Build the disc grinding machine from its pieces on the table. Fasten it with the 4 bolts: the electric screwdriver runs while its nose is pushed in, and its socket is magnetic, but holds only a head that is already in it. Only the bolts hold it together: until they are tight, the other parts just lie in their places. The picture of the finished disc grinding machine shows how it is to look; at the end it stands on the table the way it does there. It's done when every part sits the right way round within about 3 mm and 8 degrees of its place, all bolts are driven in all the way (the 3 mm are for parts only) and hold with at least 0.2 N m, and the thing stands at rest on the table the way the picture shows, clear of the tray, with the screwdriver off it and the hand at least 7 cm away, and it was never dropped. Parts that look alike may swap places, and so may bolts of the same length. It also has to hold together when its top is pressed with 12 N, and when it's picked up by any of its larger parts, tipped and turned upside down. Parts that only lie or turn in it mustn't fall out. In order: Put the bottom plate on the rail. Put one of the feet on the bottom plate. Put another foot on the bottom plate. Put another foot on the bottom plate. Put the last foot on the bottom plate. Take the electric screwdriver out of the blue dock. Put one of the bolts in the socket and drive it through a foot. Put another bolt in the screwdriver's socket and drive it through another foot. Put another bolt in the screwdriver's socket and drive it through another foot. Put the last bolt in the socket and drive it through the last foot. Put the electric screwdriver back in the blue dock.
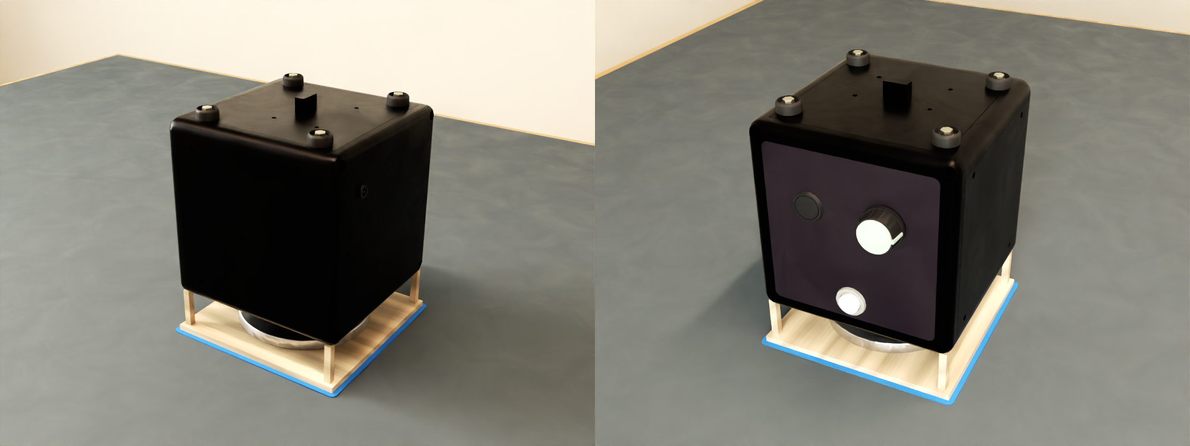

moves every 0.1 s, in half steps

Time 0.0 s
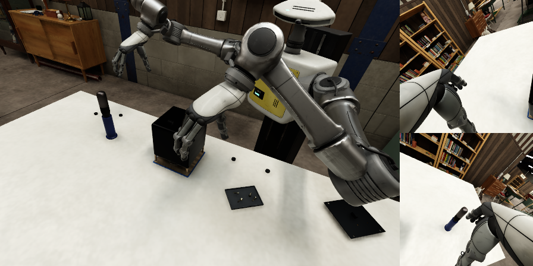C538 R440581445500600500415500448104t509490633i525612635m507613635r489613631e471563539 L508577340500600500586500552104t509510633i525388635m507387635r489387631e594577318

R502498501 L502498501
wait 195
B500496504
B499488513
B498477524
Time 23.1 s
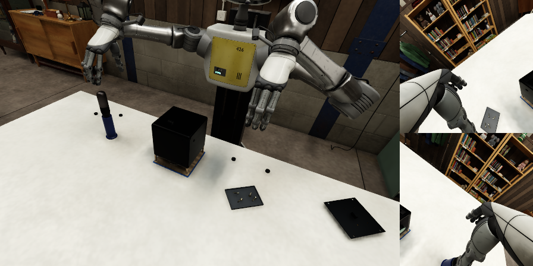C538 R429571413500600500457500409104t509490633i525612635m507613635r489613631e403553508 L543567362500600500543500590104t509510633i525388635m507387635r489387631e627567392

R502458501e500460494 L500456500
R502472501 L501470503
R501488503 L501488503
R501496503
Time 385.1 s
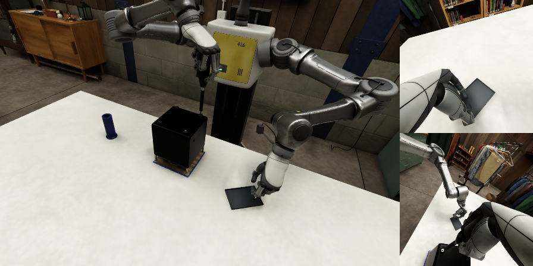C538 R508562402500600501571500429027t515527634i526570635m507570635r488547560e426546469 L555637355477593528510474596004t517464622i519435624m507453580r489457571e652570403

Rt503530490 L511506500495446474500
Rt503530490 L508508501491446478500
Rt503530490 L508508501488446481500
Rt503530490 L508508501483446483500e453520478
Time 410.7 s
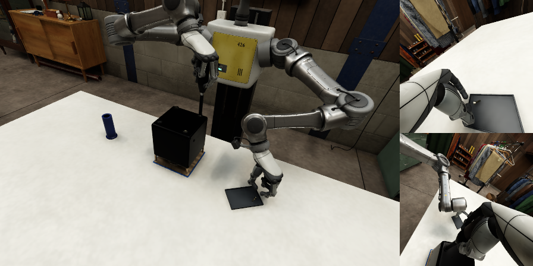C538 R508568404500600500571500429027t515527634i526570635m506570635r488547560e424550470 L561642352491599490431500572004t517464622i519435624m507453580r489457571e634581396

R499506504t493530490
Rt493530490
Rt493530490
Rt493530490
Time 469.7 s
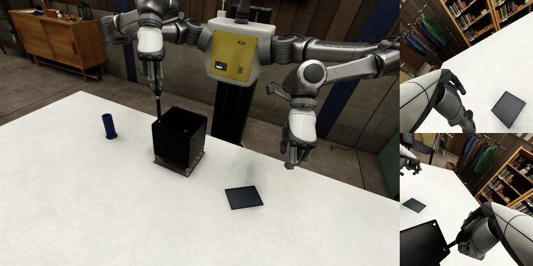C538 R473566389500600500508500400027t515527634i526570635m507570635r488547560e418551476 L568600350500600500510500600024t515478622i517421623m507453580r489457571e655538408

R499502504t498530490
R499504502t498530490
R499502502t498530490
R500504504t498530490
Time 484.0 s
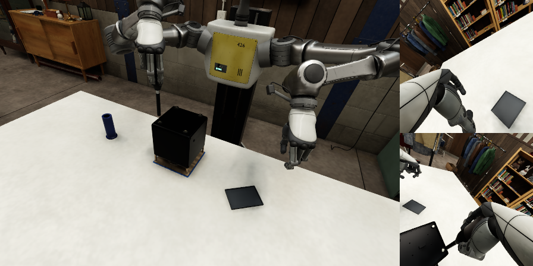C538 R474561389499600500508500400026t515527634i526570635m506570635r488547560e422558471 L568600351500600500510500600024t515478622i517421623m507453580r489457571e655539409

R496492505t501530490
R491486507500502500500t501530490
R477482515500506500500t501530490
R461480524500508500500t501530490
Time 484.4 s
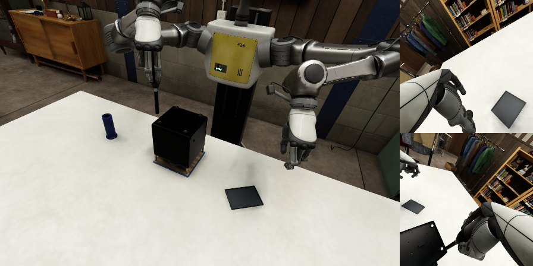C538 R471559390499600500506500400027t515527634i525570635m506570635r488547560e421557472 L568600351500600500510500600024t515478622i517421623m507453580r489457571e655539409

R442484534500510500500t501530490
R431492541500512500500t501530490
R426502543500514500500t500530490
R425512540500514500500t500530490m501485494
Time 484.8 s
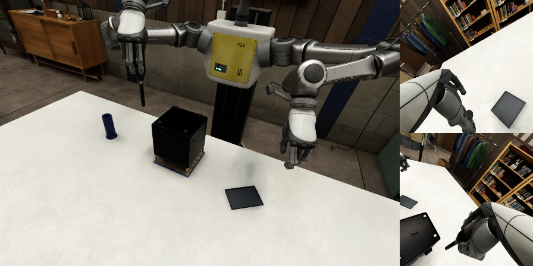C538 R457558398499600500497500400027t515527634i525570635m506570635r488547560e414558482 L568600351500600500510500600024t515478622i517421623m507453580r489457571e655539409

R424518542500514500500t500530490
R426522543500514500500t500530490
R426524543500514500500t500530490
R426528543502514501500t500530490
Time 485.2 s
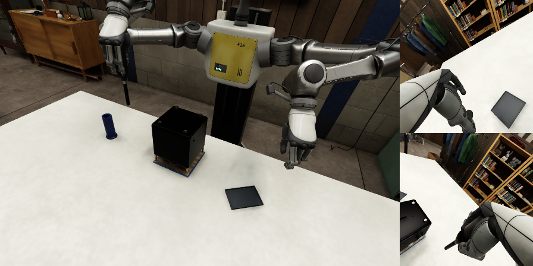C538 R441564406500600499486499401027t515527634i526570635m507570635r488547560e406562496 L568600351500600500510500600024t515478622i517421623m507453580r489457571e655539409

R427530541502514501500t500530490
R428532539502514501500t500530490
R432534539500512500500t500530490
R437534538500508500500t500530490i498487496
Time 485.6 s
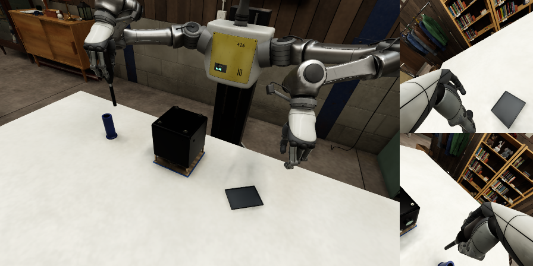C538 R425572415500600500477500403027t515527634i526570635m507570635r488547560e401567511 L568600351500600500510500600024t515478622i517421623m507453580r489457571e655539409

R442534536t500530490
R449532532501502503500t500530490
R460530526t500530490
R473524520t500530490
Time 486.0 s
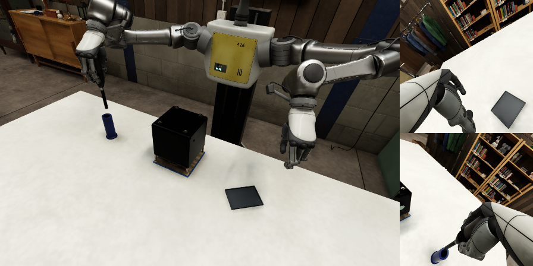C538 R414580422499600500475500403027t515527634i526570635m507570635r488547560e399570523 L568600351500600500510500600024t515478622i517421623m507453580r489457571e655539409

R484514513500502500500t500530490
R493506506t500530490
Rt500530490
Rt500530490
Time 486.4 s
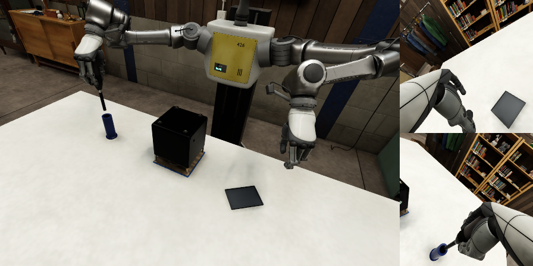C538 R411582423499600500474500403027t515527634i526570635m507570635r488547560e399571526 L568600351500600500510500600024t515478622i517421623m507453580r489457571e655539409

R501496503t500530490
Rt500530490
Rt500530490
Rt500530490
Rt501530490
Rt501530490
Rt501530490
Rt501530490
R504498501t501530490
R504502501t501530490
R504508500t501530490
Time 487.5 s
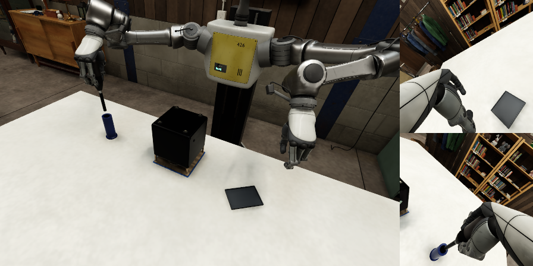C538 R412583423499600500474500403027t515527634i526570635m507570635r488547560e399571526 L568600351500600500510500600024t515478622i517421623m507453580r489457571e655539409

R504514500t501530490
R504524501498500499500t501530490
R501534503t501530490
R501540503t501530490
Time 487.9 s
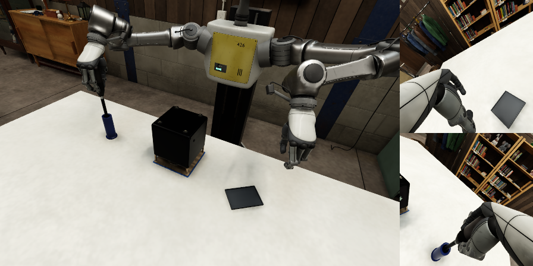C538 R412590423499600500474499403027t515527634i526570635m507570635r488547560e399574527 L568600351500600500510500600024t515478622i517421623m507453580r489457571e655539409

R501546503t501530490
R501550503t501530490
R502550501t501530490
R502548501t501530490
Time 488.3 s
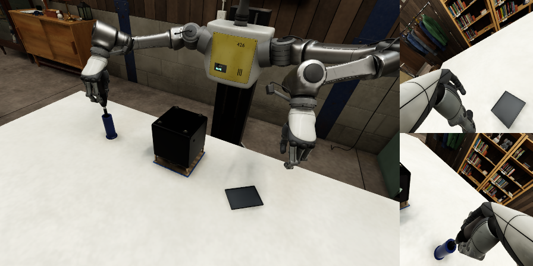C538 R412602423500600499474499403027t515527634i526570635m507570635r488547560e400580529 L568600351500600500510500600024t515478622i517421623m507453580r489457571e655539409

R501544503t501530490
R501536503t501530490
R501528503t501530490
R501522503t501530490
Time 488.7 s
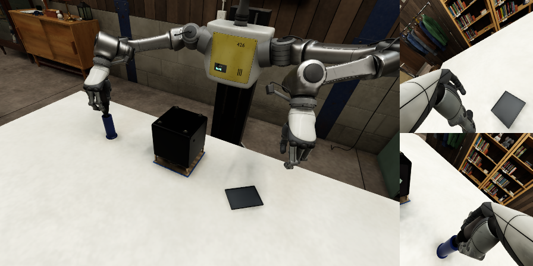C538 R412610423500600500474499403027t515527634i526570635m507570635r488547560e401585531 L568600351500600500510500600024t515478622i517421623m507453580r489457571e655539409

R501516503t501530490
R502508501t501530490
R502504501t501530490
Rt501530490
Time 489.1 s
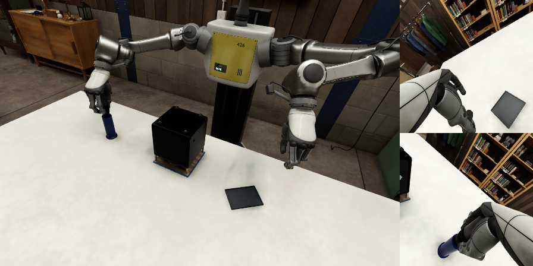C538 R412613423500600499474499403027t515527634i526570635m507570635r488547560e401587532 L568600351500600500510500600024t515478622i517421623m507453580r489457571e655539409

Rt501530490
Rt501530490
Rt501530490
Rt501530490
Rt501530490
R501498503t501530490
R501502503t501530490
R501504503t501530490
R501502503t501530490
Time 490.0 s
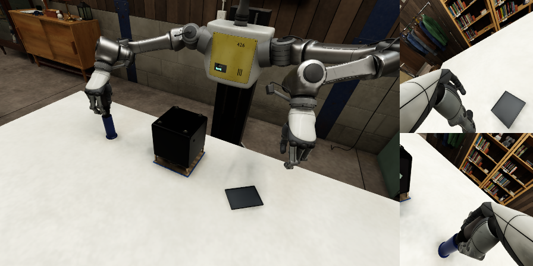C538 R412614423500600499474499403027t515527634i526570635m507570635r488547560e401588532 L568600351500600500510500600024t515478622i517421623m507453580r489457571e655539409

R502502501t501530490
R502504501t501530490
R502504501t502530489i498488496
R502506501t502530489
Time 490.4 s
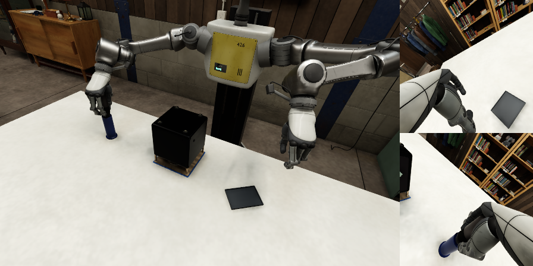C538 R412615423499600499474499403027t515527634i526569635m507570635r488547560e401588532 L568600351500600500510500600024t515478622i517421623m507453580r489457571e655539409

R502496501t502530490
Rt502530490
Rt502530490
Rt502530490
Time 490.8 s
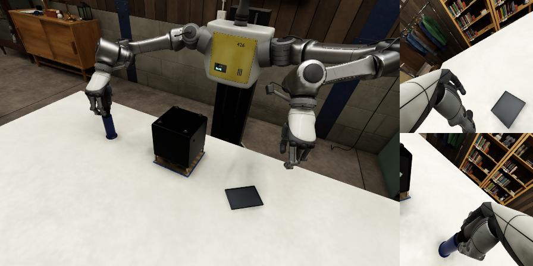C538 R412615423499600500474499403027t515527634i526569635m507570635r488547560e401588532 L568600351500600500510500600024t515478622i517421623m507453580r489457571e655539409

Rt502531490
Rt502531490
Rt502531490
R502498501t501526492i498490497m499487494
Rt500511498i499496499m499494498
Rt500499500i500501500m500501500
hold
Ri500501500m501501500
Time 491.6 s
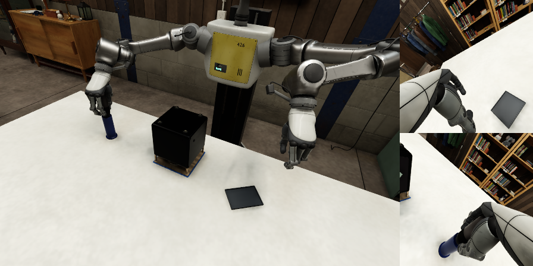C538 R412615423499600499474499403031t514524634i526571635m507572636r488547560e401588532 L568600351500600500510500600024t515478622i517421623m507453580r489457571e655539409

Rt500500499i500501500m500501500
Rt500499500i500502500m500502500
Rt499496500i500506500m500507500r500499502
Rt499493500i500510500m500509500r500499505
Rt499492500i500511500m500510500r500499506
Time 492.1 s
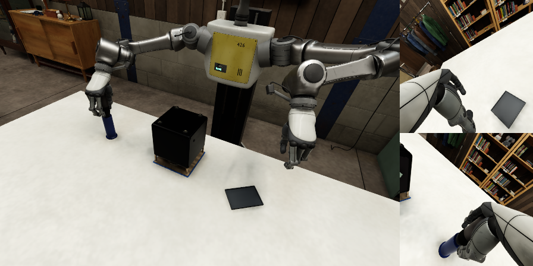C538 R412615423500600499474499403045t513519634i526579635m507580636r488546564e401588532 L568600351500600500510500600024t515478622i517421623m507453580r489457571e655539409

Rt499492500i499511500m500510500r501499506
Rt499492500i499511500m500510500r501499505
Rt499495500r500498504
Rr500498503
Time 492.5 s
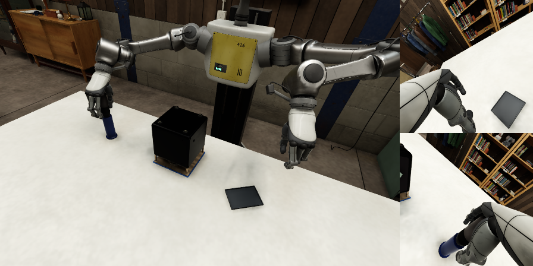C538 R412615423500600499474499403065t512510634i525592635m507591636r489544570e401588532 L568600351500600500510500600024t515478622i517421623m507453580r489457571e655539409

Rr500499502
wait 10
R501496503
R501490503
R501482503
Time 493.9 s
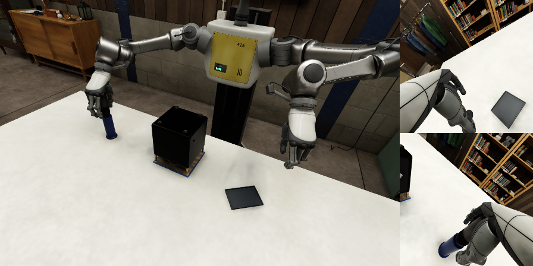C538 R412614423499600499474499403065t512510634i525592635m507591636r489543571e401588532 L568600351500600500510500600024t515478622i517421623m507453580r489457571e655539409

R502476501
R502466501
R499454502
R499442502
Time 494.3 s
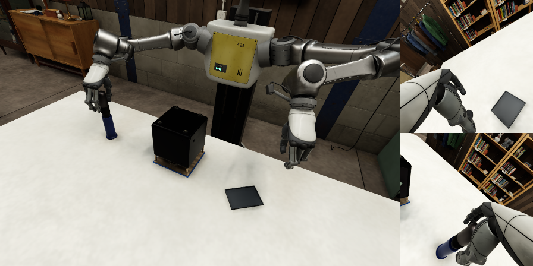C538 R412606423499600499474499403065t512510634i525592635m507591636r489543571e400584531 L568600351500600500510500600024t515478622i517421623m507453580r489457571e655539409

R501434503
R502430501
R500428500
R499432502
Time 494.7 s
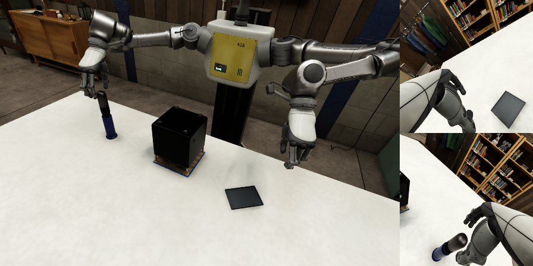C538 R412591422499600499474499403065t512510634i525592635m507591636r489543571e399577527 L568600351500600500510500600024t515478622i517421623m507453580r489457571e655539409

R500442504
R503458503
R503472503
R502484501
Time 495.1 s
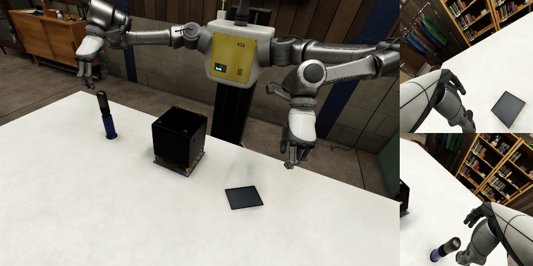C538 R412583423499600499474499403065t512510634i525592635m507591636r489543571e399572525 L568600351500600500510500600024t515478622i517421623m507453580r489457571e655539409

R499494502
hold
R501498503
hold
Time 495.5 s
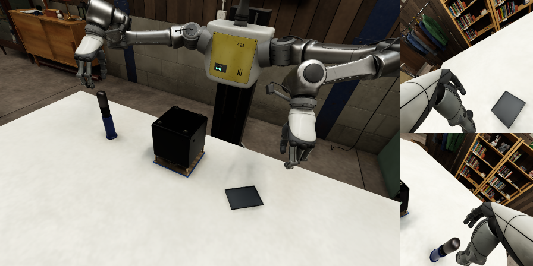C538 R412582423499600499474499403065t512510634i525592635m507591636r489543571e399571525 L568600351500600500510500600024t515478622i517421623m507453580r489457571e655539409

hold
hold
hold
hold
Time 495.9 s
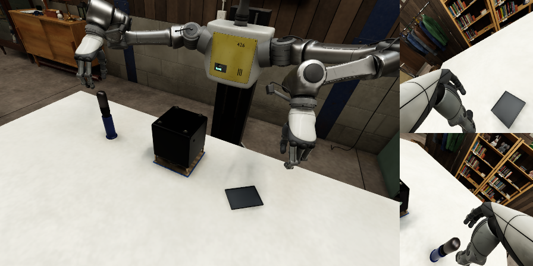C538 R412582423499600499474499403065t512510634i525592635m507591636r489543571e399571525 L568600351500600500510500600024t515478622i517421623m507453580r489457571e655539409

hold
hold
hold
hold
